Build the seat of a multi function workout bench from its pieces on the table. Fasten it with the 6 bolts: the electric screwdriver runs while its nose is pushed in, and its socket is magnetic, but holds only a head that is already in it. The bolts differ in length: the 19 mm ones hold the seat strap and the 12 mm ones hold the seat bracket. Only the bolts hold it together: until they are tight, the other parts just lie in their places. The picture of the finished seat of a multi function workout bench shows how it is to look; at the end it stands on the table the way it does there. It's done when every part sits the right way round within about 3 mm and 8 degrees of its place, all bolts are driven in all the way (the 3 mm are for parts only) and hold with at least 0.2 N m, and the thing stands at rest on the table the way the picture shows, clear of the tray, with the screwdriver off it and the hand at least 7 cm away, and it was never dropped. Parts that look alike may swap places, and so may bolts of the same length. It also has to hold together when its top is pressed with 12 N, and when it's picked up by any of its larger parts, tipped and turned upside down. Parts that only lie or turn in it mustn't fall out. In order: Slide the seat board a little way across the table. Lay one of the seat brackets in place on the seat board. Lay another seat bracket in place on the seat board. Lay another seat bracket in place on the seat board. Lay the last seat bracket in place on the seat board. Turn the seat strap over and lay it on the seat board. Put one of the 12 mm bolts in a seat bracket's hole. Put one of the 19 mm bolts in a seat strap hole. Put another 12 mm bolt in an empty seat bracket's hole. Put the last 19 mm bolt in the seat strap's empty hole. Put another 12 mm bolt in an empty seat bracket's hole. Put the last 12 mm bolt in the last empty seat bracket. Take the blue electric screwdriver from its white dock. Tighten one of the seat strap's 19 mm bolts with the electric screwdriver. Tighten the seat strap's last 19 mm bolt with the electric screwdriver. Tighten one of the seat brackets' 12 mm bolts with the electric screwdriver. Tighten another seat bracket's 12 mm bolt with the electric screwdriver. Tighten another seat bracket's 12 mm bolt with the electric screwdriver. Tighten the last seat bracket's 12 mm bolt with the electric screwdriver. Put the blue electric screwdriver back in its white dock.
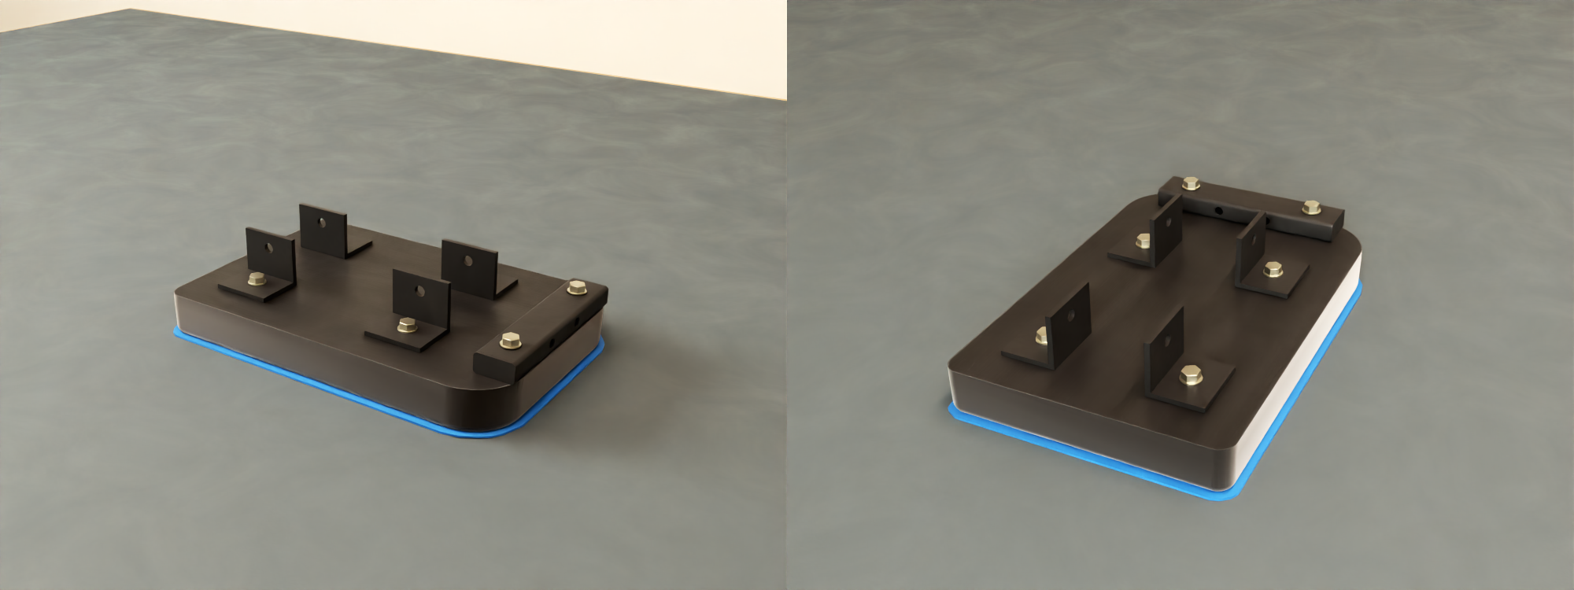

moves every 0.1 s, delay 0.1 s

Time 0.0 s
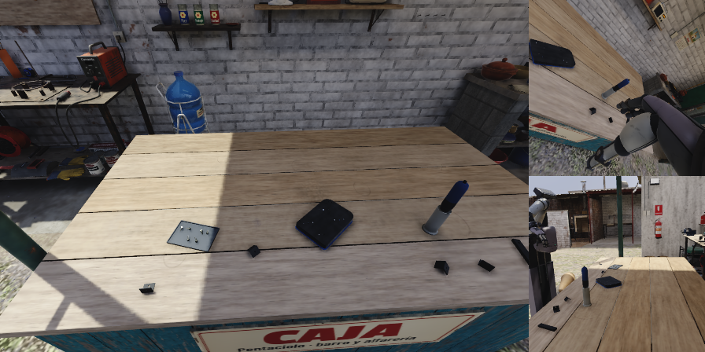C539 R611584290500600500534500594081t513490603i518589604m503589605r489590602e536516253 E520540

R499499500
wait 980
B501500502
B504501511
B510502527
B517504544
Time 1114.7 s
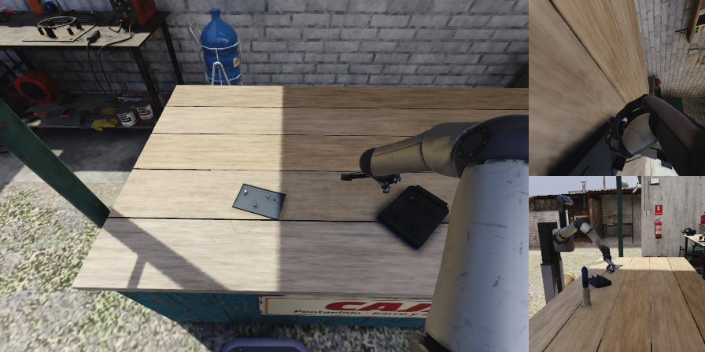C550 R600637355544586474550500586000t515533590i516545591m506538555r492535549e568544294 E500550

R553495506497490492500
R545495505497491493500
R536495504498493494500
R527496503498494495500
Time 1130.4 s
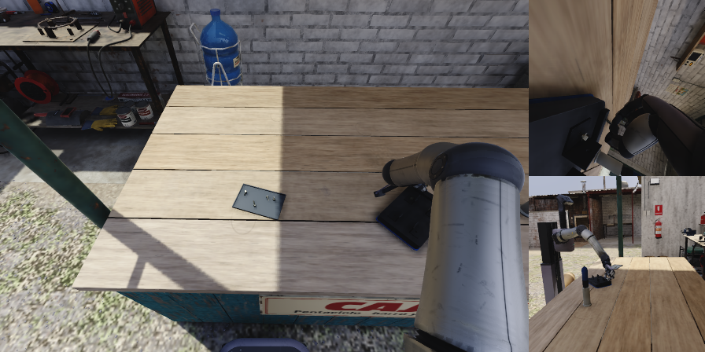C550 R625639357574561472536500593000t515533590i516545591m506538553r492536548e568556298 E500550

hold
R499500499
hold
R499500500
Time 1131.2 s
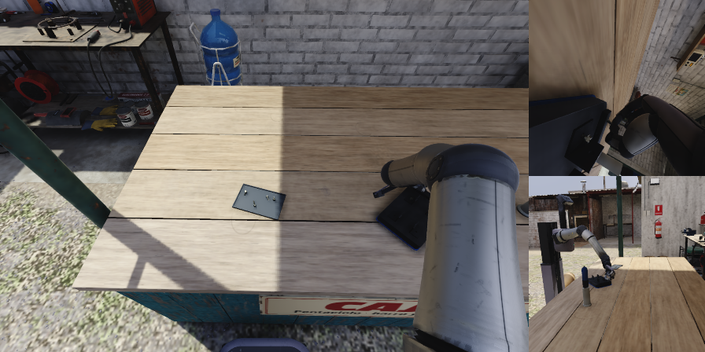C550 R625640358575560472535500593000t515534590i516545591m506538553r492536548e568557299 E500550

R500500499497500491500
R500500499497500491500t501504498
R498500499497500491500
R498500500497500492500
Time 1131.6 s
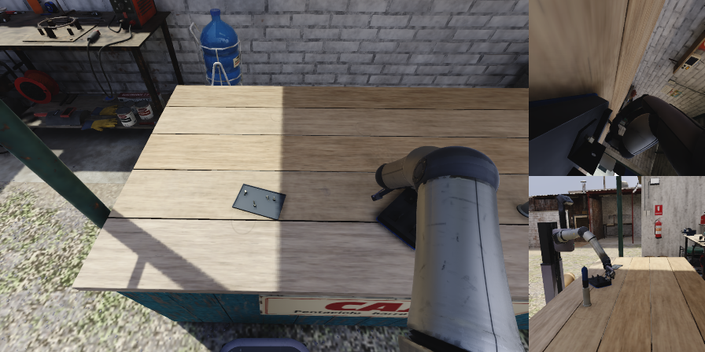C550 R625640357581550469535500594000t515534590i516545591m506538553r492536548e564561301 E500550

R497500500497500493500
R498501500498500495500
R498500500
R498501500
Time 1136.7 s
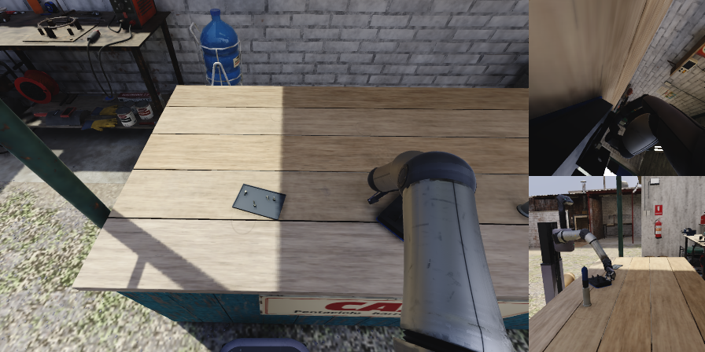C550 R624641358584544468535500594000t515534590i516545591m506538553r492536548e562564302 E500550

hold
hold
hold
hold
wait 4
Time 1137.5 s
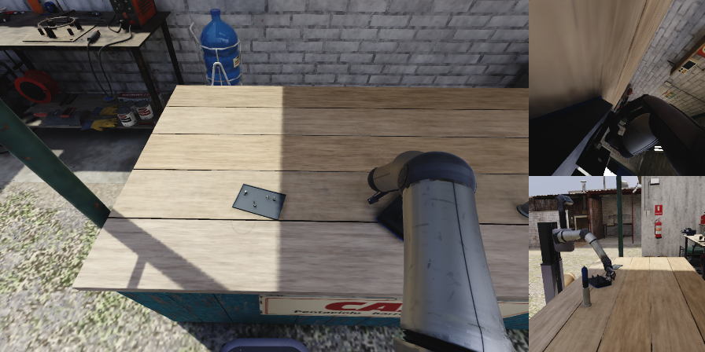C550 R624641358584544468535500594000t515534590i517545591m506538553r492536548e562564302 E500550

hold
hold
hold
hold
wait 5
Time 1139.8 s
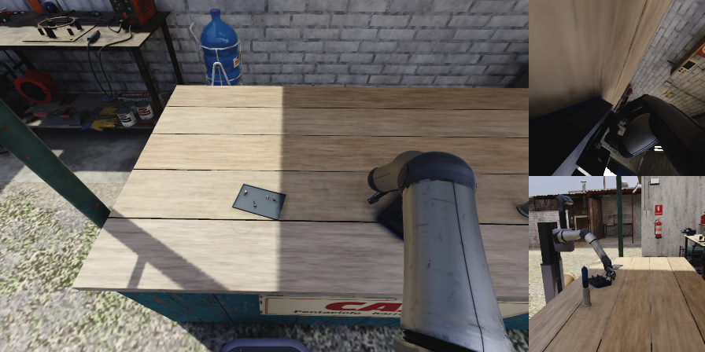C550 R624641358584544468535500594000t515533591i516545591m506538553r492536548e562564302 E500550

Rt500495500i500505500
Rt500492500i499508500m500499502r500499502
Rm500500505r500499504
Rr500498505
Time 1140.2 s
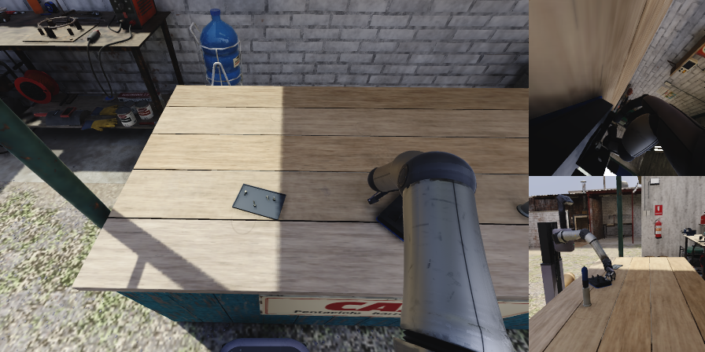C550 R624641358584544468535500594005t515527590i516552591m506537555r492535549e562564302 E500550

Rt499498500i499502500m499500505r500499504
Rm499499504r500499503
R498495500501500502500t499499500m500499503r500500502
R496488501503500507500t500499500m500500502
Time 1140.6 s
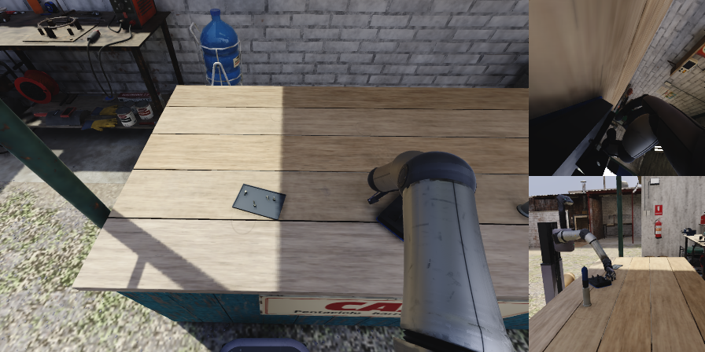C550 R624641358584544468535500593009t514524590i515555591m505536561r492534554e562564302 E500550

R496482501505500512500r500500501
R496478501506500516500
R498481500505500515500
R498487500504500510500
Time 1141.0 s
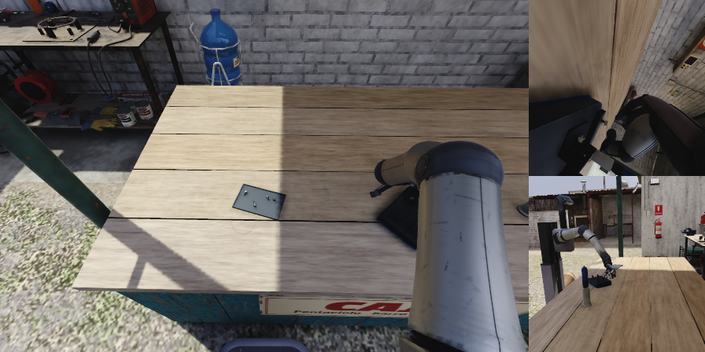C550 R623635358576558471535500594010t514524590i515555591m505537562r492534555e566555299 E500550

hold
hold
hold
hold
hold
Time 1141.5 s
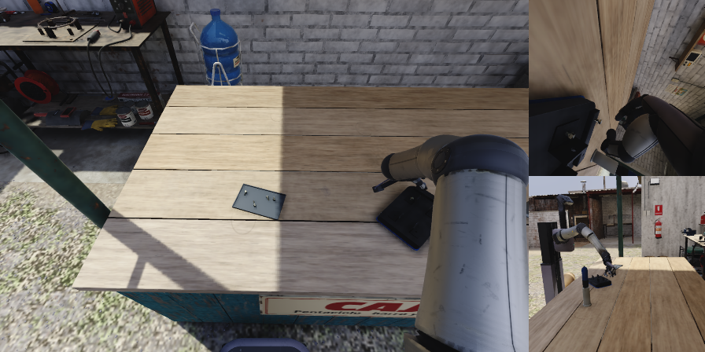C550 R623634358574562472536500593010t514524590i515555591m505537562r492534555e567552298 E500550

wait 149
R496499499
R486500499501501502500
R472501498503503505500e496493499
R457502498505504508500
R447503497507505511500
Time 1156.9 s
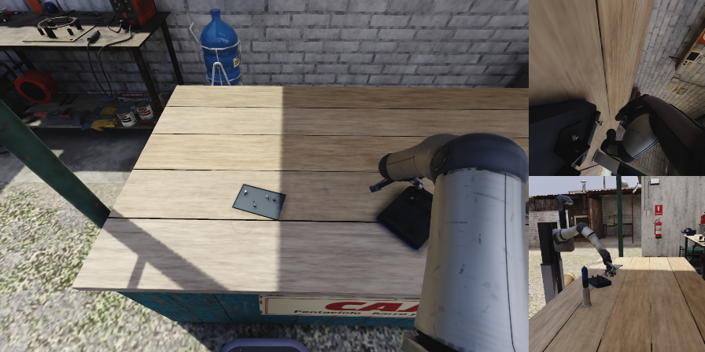C550 R618635358571564472537499593010t514524590i515555591m505537562r492534555e565551298 E500550

R441504495508505512500
R438505494508506512500
R437505494508506512500e486488500
R438505495508505512500
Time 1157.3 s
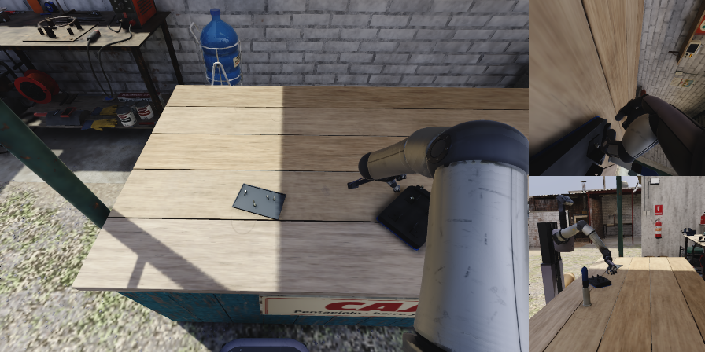C550 R599637357561575474543496590010t514524590i515555591m505537562r492534555e560546298 E500550

R439505496509505512500
R439506497509505512500
R439506497509505511500e483497502
R439506496509505511500
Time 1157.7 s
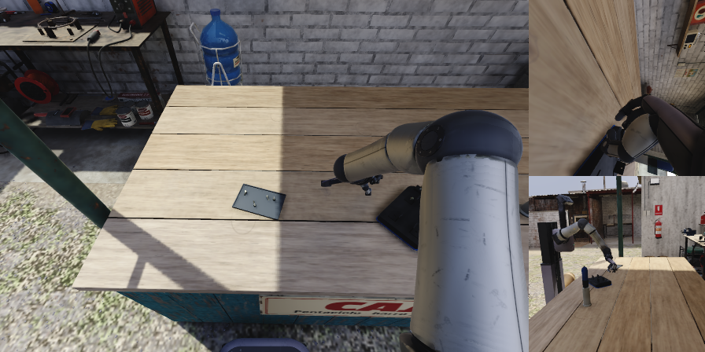C550 R581639356550584479548494588010t514524590i515555591m505537562r492534555e556544298 E500550

R438506494509505511500
R438505493509505511500
R439504493510504511500e480499503
R440503494510504511500
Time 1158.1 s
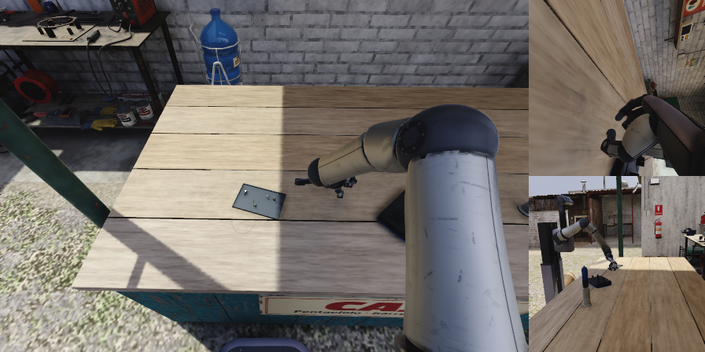C550 R558646350536592486554491583010t514524590i515555591m505537562r492534555e548547295 E500550

R440503494510504510500
R439504495510504510500
R438504494510504510500e475506503
R440504494510504510500
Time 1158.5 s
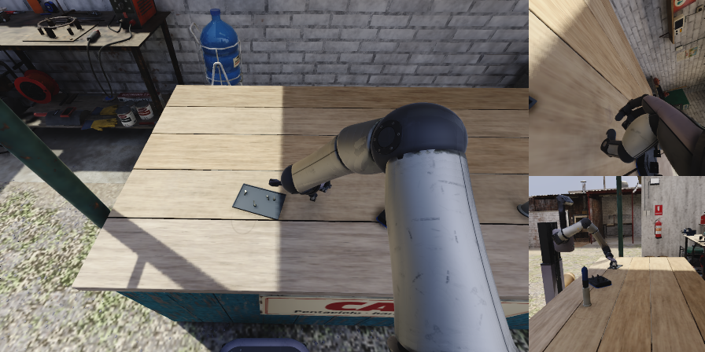C550 R538643354525597496559488580010t514524590i515555591m505537562r492534555e540543300 E500550

R445503495510504509500
R453502496509503507500
R462501497507502506500
R471501498505502504500
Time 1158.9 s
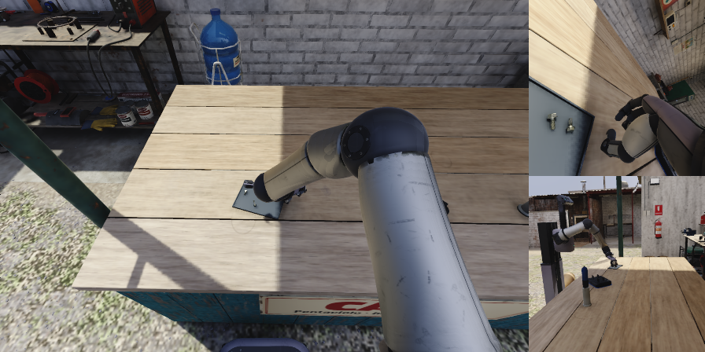C550 R522648348516599505564486576010t514524590i515555591m505537562r492534555e534549296 E500550

R479500498504501503500
R485500498503501503500
R489500498e498503501
R491500498
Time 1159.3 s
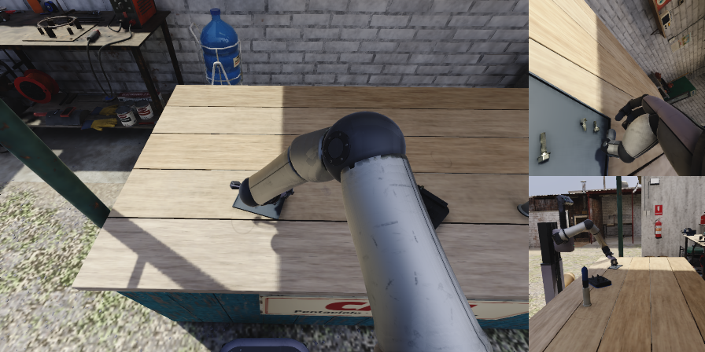C550 R514649348512599510565484574010t514524590i515555591m505537562r492534555e529550296 E500550

R493500499501500501500
R495500499
hold
hold
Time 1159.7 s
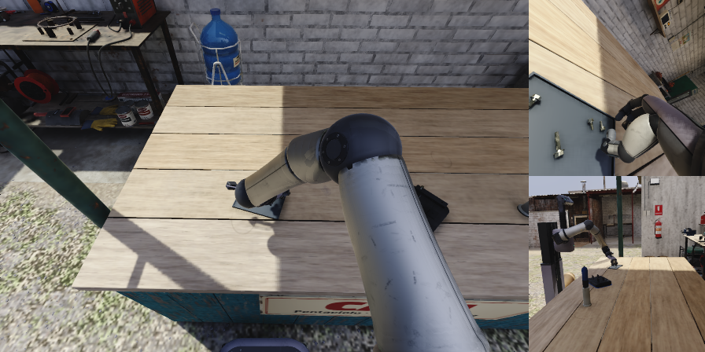C550 R511645352511599511566485574010t514524590i515555591m505537562r492534555e529547301 E500550

hold
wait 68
R499501500500501500500
R497506503501504500500
R495511504501505500500
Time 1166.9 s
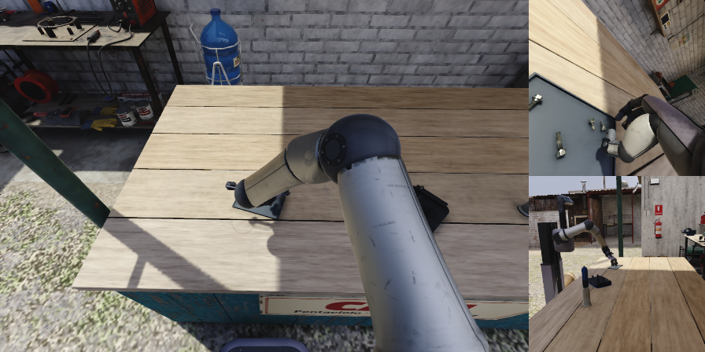C550 R510646352511599511566485573010t514524590i515555591m505537562r492534555e528548301 E500550

R496512503501505500500
R497511501500503500500
R498509500
R499507499
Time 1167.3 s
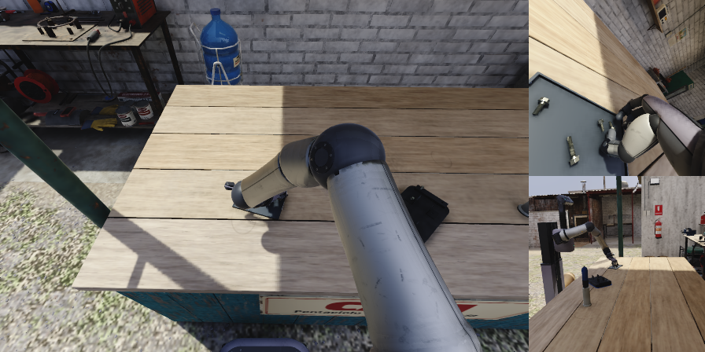C550 R509649353511599511570484570010t514524590i515555591m505537562r492534555e527551302 E500550

hold
hold
R500503500
Rt501499502
hold
Rt501499503
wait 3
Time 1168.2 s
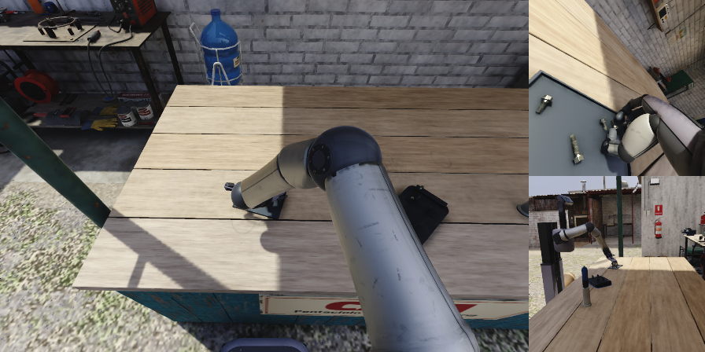C550 R509650353511599511570484570008t514525590i515554591m505537562r492534555e526552303 E500550

Rt501501501i500498500
Rt501501500
Rt501504499i501496499m500500498r500500498
R500503500t501506499i501495498m500500497
Rt501505499i501495498r500500497
Rm500500497
Rt500503499i500497499r500500498
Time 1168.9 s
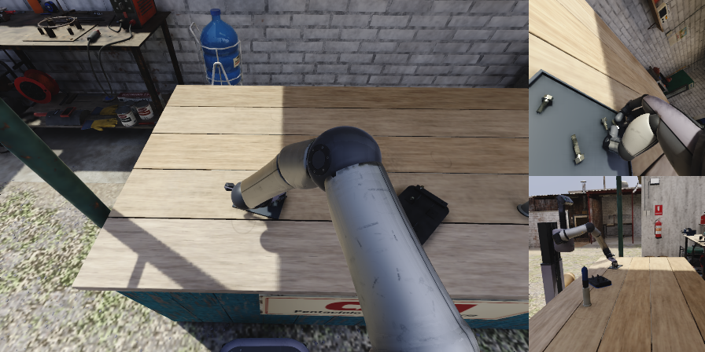C550 R509650353511599511570485570000t515530588i516549589m505537559r492534553e526553302 E500550

Rt500503500m500500497r500500498
Ri500499500r500500498
Rt500504499i500498500m500500497r500500498
Ri500497500r500500498
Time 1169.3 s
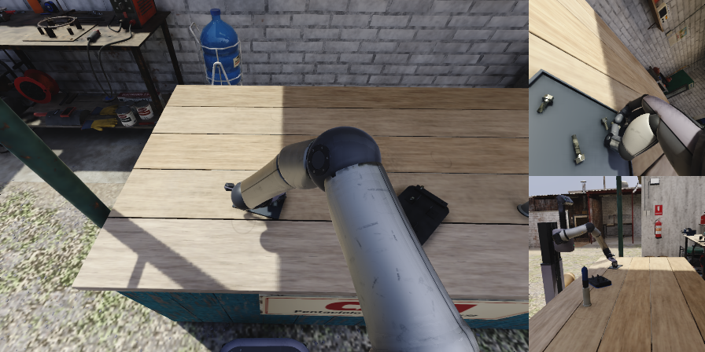C550 R509650353511599511570484570000t515532588i516547589m505537556r492534550e526553302 E500550

R501501498t501503499m500500498r500501498
R502501498i501496499m500501498
Rt501504500
Rr500501499
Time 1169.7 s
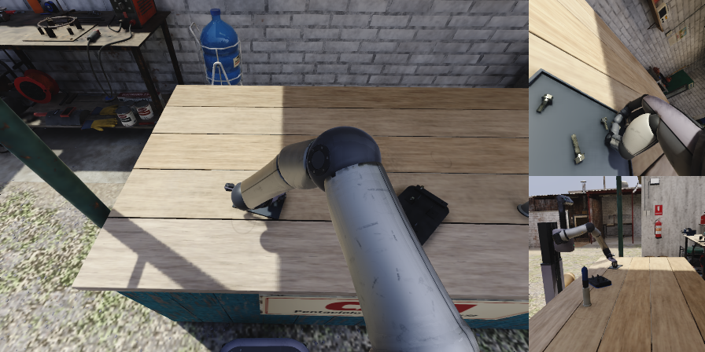C550 R509650353511599511570484570000t515533588i516546590m505537553r492535548e526552302 E500550

Rt500504499
hold
Ri500496498r499501499
hold
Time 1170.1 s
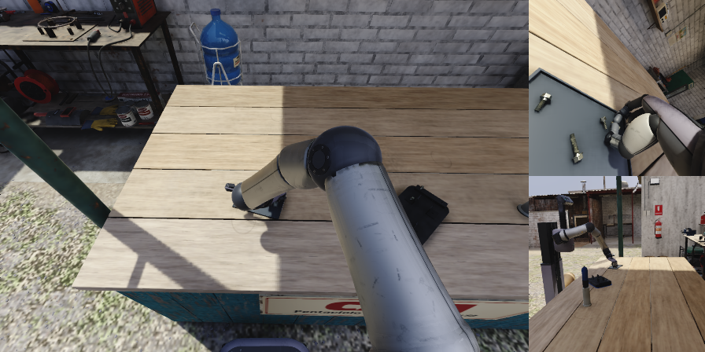C550 R510650353511599511570484570000t515534589i516546590m505538553r492535547e526552302 E500550

hold
hold
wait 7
R500500499t500503499i501497499
R500499499t500502500
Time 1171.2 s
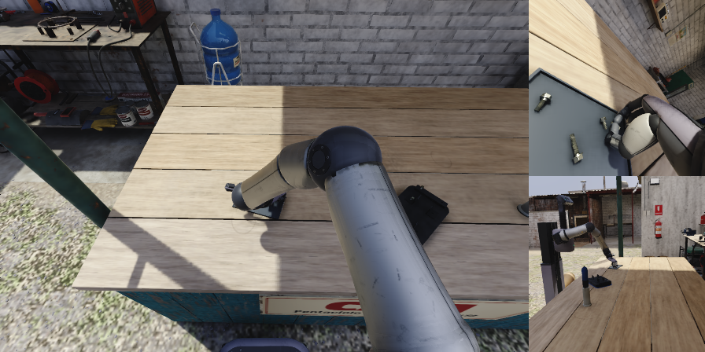C550 R510650353511599511570484570000t515534589i516546590m505538553r491536547e526552302 E500550

R501496499t499501500i500498499
R501492500m500500501r501500501
R501487500i500498499
R501484500m500500502r500499502
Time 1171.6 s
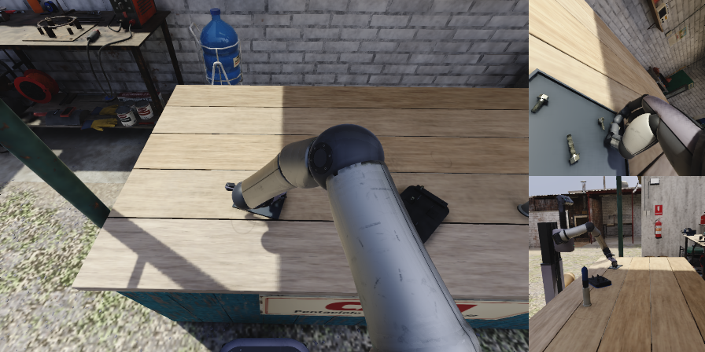C550 R510652349511599511570484570000t514534589i516546590m505538553r492536547e527555297 E500550

R500485499t500501500
Rm500500502
Rr500500501
hold
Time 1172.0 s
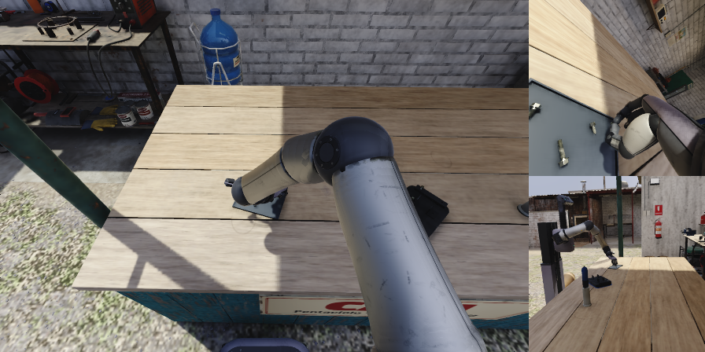C550 R510645353511599511570484570000t514533590i516546590m505537555r491535549e527548301 E500550

hold
hold
hold
Rm500500501
Rr500499501
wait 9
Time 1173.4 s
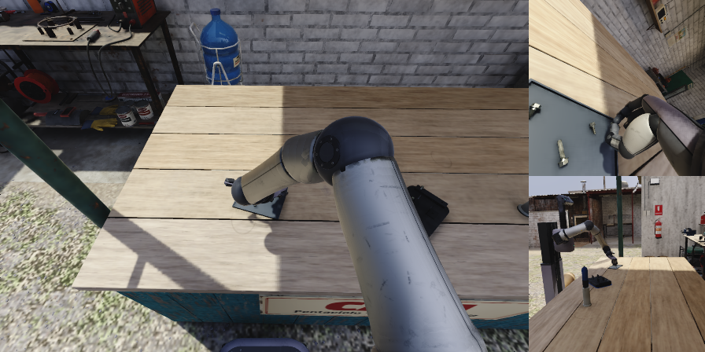C550 R510645353511599511570484570000t514533590i516546590m505537556r491534550e527548301 E500550

hold
hold
hold
hold
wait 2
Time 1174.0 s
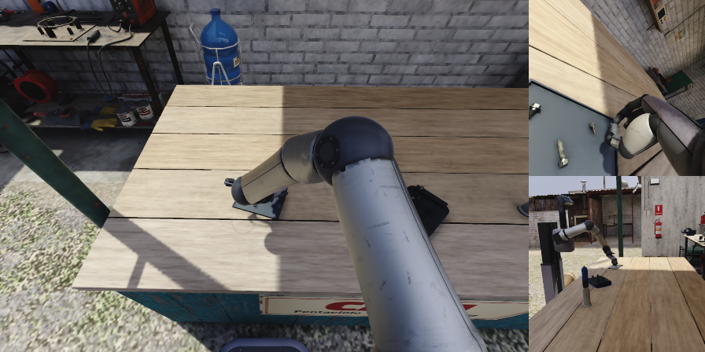C550 R510645353511599511570484570000t514533590i516546590m505537556r491534550e527548301 E500550

hold
hold
hold
hold
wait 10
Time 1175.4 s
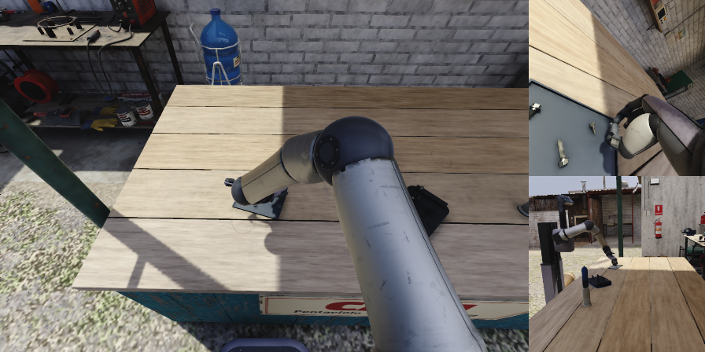C550 R510645353511599511570484570000t514533590i516546590m505537556r491534550e527548301 E500550

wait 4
R504499499499500499500
R514498497497501498500i500499500e510498501
R528498494495502496500t501501500
R542498491492503495500
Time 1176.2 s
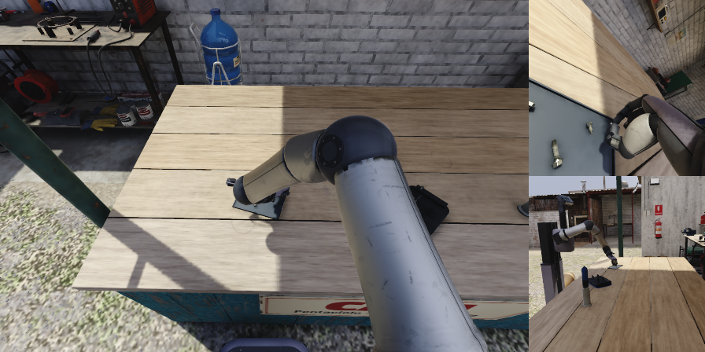C550 R514645352513599508570485570000t514533590i516546591m505537556r491534550e530547301 E500550

R553498489489504494500i500498499
R560497487488504493500t500502499e533490498
R562496486487504493500
R562495486487504492500
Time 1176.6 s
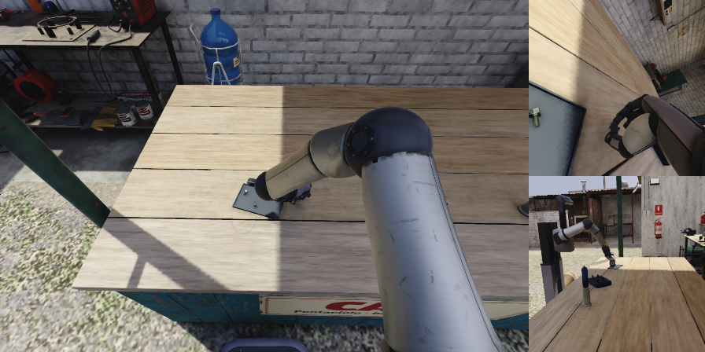C550 R533648344520598495572488568000t515533590i516545591m505537556r491534550e539548296 E500550

R561495486487504492500e531493496
R560495488487504492500
R561495488487504493500
R562495487487504493500
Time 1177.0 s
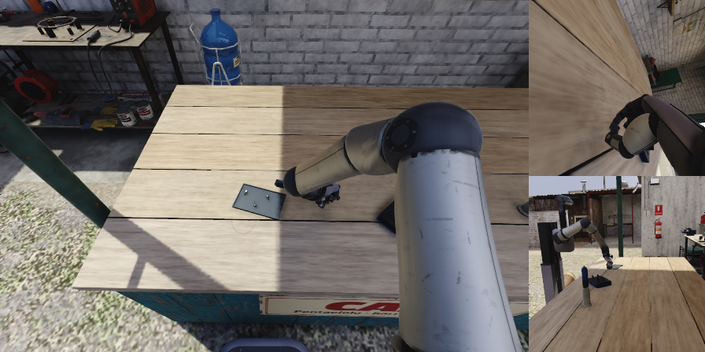C550 R553643344528594480574492567000t515534590i516545591m505537556r491534550e549542299 E500550

R562495485487503493500e529498493
R561495485487503493500
R558495486488503493500
R553495488489502493500
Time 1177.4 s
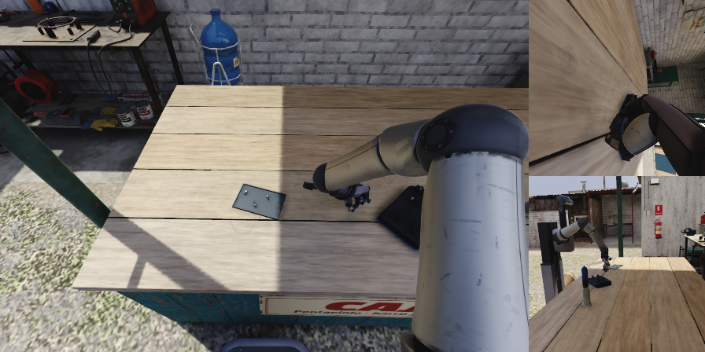C550 R573641339534588465576496565000t515534590i516545591m505537556r491534550e558542297 E500550

R546496490490502494500e518503495
R538496492492502495500
R530497493493501497500
R523498494495501497500
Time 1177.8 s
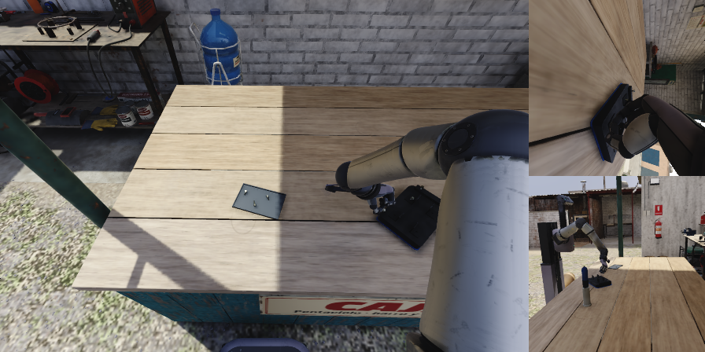C550 R586640336537582457577498564000t515534590i516545591m505537556r491534550e562542296 E500550

R516498495
R511499496498500498500
R508499496498500499500
R506499497
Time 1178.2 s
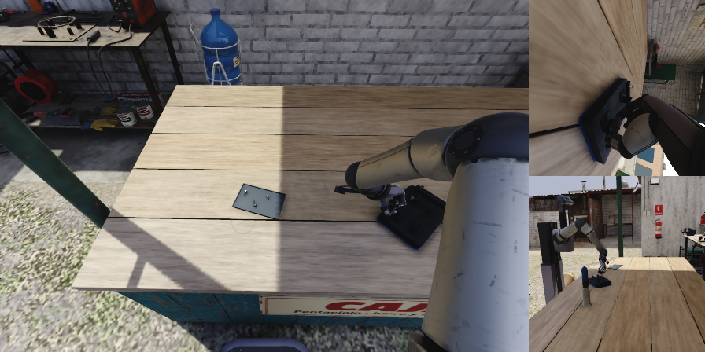C550 R593643330539579453578499563000t515534590i516545591m505537556r491534550e565547291 E500550

R504499498
R502499499
hold
hold
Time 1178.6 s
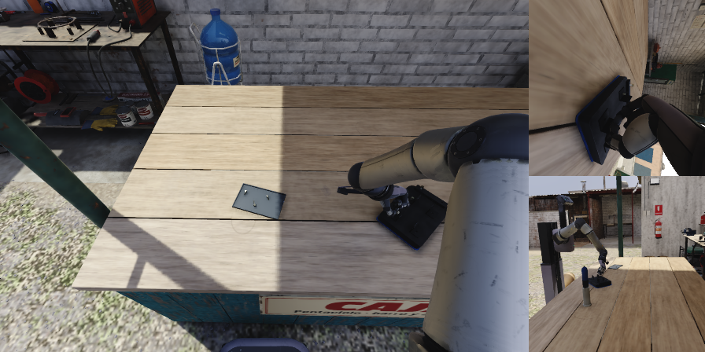C550 R594643329539579452578500563000t515534590i516545591m505537556r491534550e565547290 E500550

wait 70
Rt499501500
hold
hold
Rt500502499
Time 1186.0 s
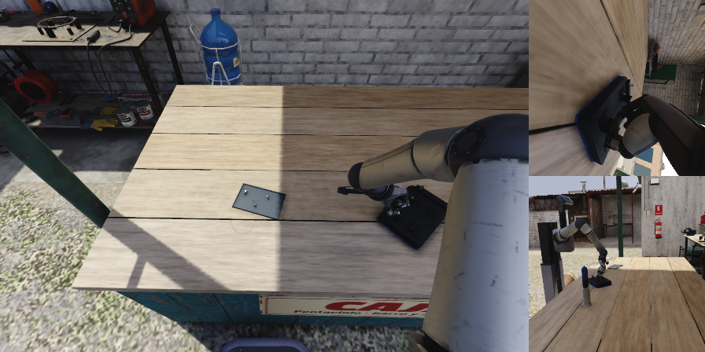C550 R594643329539579452578500563000t514533590i516545591m505537556r491534550e565547291 E500550

hold
hold
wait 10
Rt501502499
hold
